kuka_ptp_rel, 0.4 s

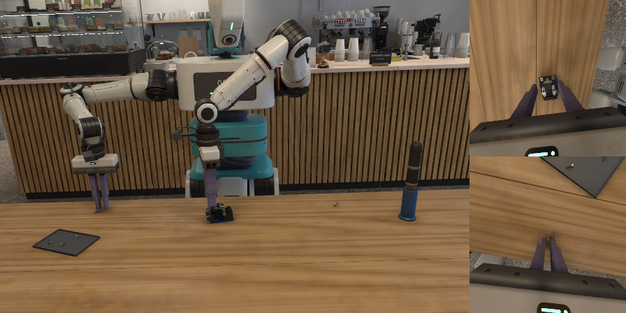R joints -45 83 31 127 -103 81 30, 300 -404 16, 0 0 -100, 7 -100 0, 13. L joints 122 -6 -128 96 -54 52 0, 380 -44 72, 0 -1 -100, -98 -21 1, 55. Torso joints 292. Base. Camera 1406 72 552, -94 -4 -33, -3 100 -4

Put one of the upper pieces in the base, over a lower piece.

R: PTP_REL {A1 -0.22, A2 0.63, A3 -0.75, A4 -0.17, A5 -0.18, A6 -0.99, A7 0.37}
R: GRIP(8.9)
